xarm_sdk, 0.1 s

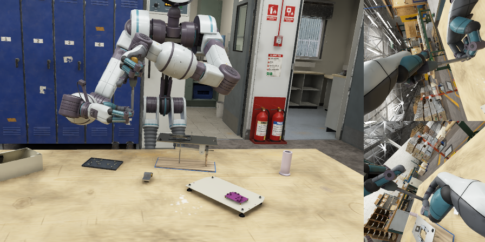R 738 -245 254, -16 99 -3, 98 15 -14, 0, tips 24 49 133, 28 65 136, 9 54 86. L 792 -211 398, 77 48 -42, -55 83 -7, 0, tips 84 -118 98, 31 -45 93, 8 -44 71. Base. Camera 1966 -312 532, -95 20 -24, 19 98 6
right.set_servo_cartesian([737.8, -245.5, 253.6, -101.1, -81.8, 20.1])
right.set_gripper_position(0)
right.move_thumb(23.7, 49.2, 132.8)
right.move_index(27.7, 65.1, 135.6)
right.move_middle(9.0, 54.0, 86.2)
left.set_servo_cartesian([792.4, -211.2, 398.3, -170.0, 64.7, -137.2])
left.set_gripper_position(0)
left.move_thumb(84.4, -117.9, 97.8)
left.move_index(30.7, -45.2, 92.7)
left.move_middle(7.8, -44.2, 71.2)
base.move(0.0, 0.0, 0.0)

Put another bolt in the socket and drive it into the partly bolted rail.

right.set_servo_cartesian([739.3, -244.4, 254.0, -102.1, -81.8, 21.1])
right.move_thumb(24.0, 52.2, 131.2)
right.move_index(27.9, 62.8, 134.7)
right.move_middle(9.0, 54.1, 86.0)
left.set_servo_cartesian([792.4, -211.2, 398.4, -169.9, 64.6, -137.1])
left.move_thumb(83.5, -118.0, 98.4)
left.move_index(31.0, -45.8, 86.5)
left.move_middle(7.4, -48.5, 68.5)
base.move(0.1, 0.0, 0.0)
